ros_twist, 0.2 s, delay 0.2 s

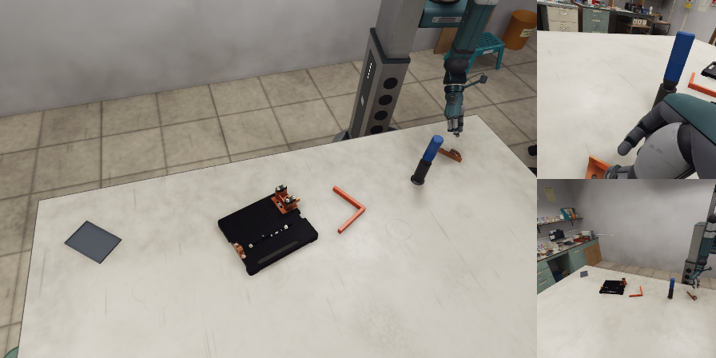R 45 -509 100, 39 -31 -87, -63 -78 0, 7, tips 15 31 124, 16 63 125, 6 44 74. Base. Camera -680 -1516 1047, 2 64 -76, 100 -3 0

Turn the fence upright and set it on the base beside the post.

twist: {linear: {x: 0.057, y: 0.006, z: 0.000}, angular: {x: 0.00, y: 0.00, z: 0.10}}
gripper: {position: 0.007}
thumb: {thumb_x: 0.000, thumb_y: 0.000, thumb_z: 0.000}
index: {index_x: 0.000, index_y: 0.000, index_z: 0.000}
middle: {middle_x: 0.000, middle_y: 0.000, middle_z: 0.000}
cmd_vel: {linear: {x: 0.000, y: 0.000}, angular: {z: -0.40}}
